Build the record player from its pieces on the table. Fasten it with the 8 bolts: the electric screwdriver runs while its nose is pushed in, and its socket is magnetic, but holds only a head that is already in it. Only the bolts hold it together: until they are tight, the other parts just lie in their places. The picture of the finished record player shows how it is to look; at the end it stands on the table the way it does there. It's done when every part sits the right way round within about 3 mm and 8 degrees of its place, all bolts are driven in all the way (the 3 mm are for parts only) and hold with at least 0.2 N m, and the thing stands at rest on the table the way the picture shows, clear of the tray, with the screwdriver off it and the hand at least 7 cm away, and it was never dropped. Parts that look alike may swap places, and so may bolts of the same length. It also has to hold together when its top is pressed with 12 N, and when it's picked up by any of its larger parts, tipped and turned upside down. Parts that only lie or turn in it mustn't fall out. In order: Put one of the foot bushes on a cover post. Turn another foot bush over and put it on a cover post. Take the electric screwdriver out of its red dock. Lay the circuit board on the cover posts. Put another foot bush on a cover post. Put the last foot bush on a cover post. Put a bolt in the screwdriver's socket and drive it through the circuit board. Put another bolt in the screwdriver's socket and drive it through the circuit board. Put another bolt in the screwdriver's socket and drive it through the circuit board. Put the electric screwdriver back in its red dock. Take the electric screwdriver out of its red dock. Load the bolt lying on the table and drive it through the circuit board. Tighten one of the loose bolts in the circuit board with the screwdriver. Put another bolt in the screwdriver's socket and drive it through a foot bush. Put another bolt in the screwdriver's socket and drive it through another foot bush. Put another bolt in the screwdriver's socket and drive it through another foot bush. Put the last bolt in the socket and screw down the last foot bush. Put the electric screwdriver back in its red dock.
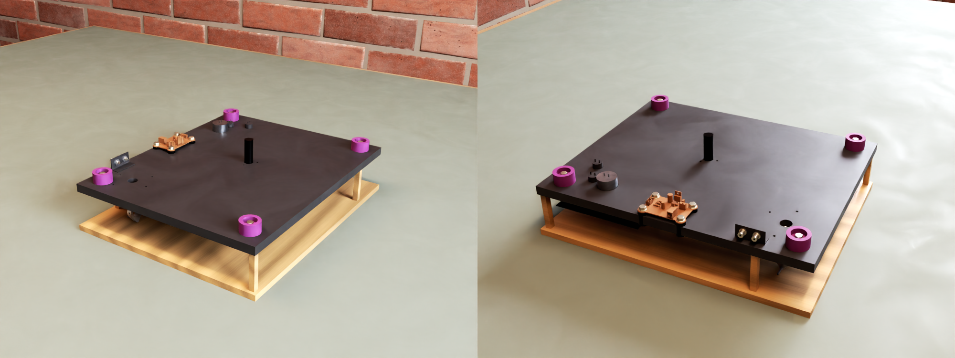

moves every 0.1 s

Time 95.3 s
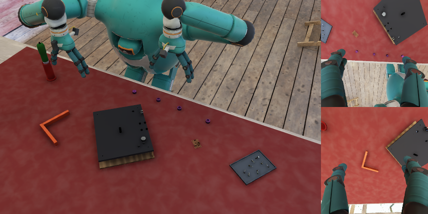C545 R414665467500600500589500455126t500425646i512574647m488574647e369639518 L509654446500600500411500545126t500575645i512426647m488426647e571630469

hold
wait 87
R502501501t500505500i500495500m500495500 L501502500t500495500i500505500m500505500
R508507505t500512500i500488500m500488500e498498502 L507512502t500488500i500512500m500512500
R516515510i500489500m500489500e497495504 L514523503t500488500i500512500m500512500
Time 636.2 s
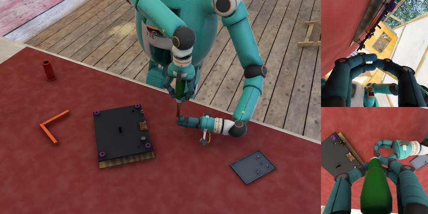C545 R517675437499600500594501467019t500482645i512519646m488516646e478606499 L516707437402500520488419442000t500505629i512497630m488497630e604691492

R499499500500550501500
R499500501501550501500e506499501
R500500501500550500500
R501499501500550501500
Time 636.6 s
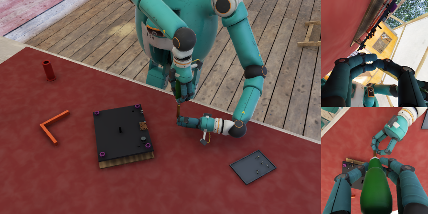C545 R517675437498600501545502411019t500482645i512519646m488516646e480605500 L517707437402500520488420442000t500504628i512497630m488497630e604692492

R501498501500550501500m500484494
R501500501500536500500
R500500500500512500500
R500499500500498500500
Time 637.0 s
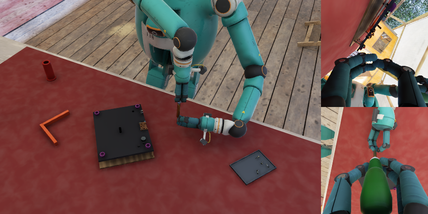C545 R517675437497600502507503400019t500482645i512519646m488516646e481606500 L517707437402500520488419442000t500504628i512497630m488497630e604692492

R500498500
R500497500
hold
Lm500503498
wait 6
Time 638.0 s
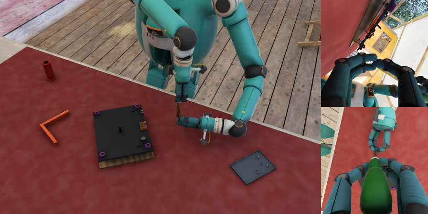C545 R517674438497600502509503400019t500482645i512519646m488516646e481606500 L516707437402500520488419442000t500504628i512497630m488497630e604692492

Lt500498499i500500499m500501499
Lt500504500i500495500m500495500
Lt500510502i500490501m500490501
Lt500511502i500490501m500489501
Lt500507501
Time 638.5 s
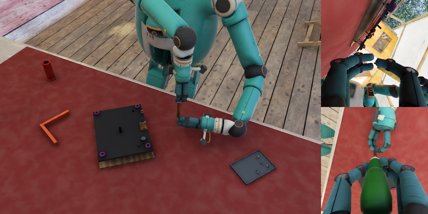C545 R517674437497600502509503400019t500482645i512519646m488516646e481606500 L517707437402500520488419442006t500512630i512489630m488489631e604692492

hold
Lm500499500
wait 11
Ri500480492
hold
hold
hold
hold
hold
R500496500 L501500500
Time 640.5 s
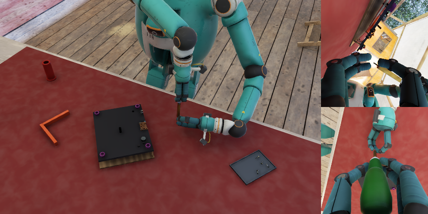C545 R517674438497600502509503400019t500482645i512519646m488516646e481606500 L516707437402500520488419442012t500515630i512486631m488486631e604692492

R499489500 L503500499
R494485499500497500500 L507500498
R483488498500492500500 L510499498
R471494496499487499500 L515500497497501499500t500499500i500501500m500501500
